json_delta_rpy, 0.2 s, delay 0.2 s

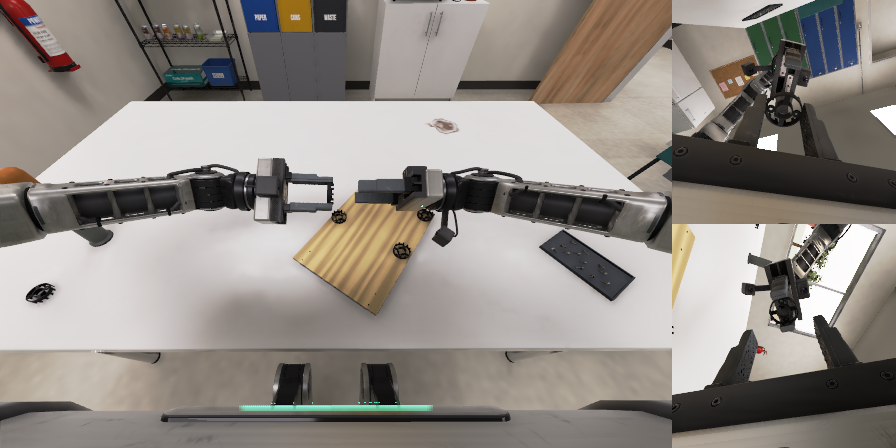R 410 -49 165, 1 100 0, -50 0 86, 62. L 408 17 164, -1 -100 -4, 86 -2 52, 37. Base. Head 0 52. Camera 115 0 450, 62 0 -79, 0 -100 0

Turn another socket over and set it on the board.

{"left": {"position": {"x": 0.0, "y": -1.8, "z": 0.4}, "rotation": {"roll": -0.1, "pitch": 0.3, "yaw": 0.2}, "grip": 0.25}}
